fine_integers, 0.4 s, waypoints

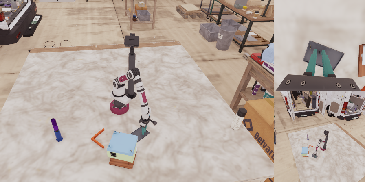R 126 348 29, 0 -1 -100, 100 6 0, 16. Camera 1042 869 1292, -65 -43 -63, -57 82 3
12554,34842,2941,21464,22843,-138,1618

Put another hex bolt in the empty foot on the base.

12486,34833,1526,21169,23188,-88,1000
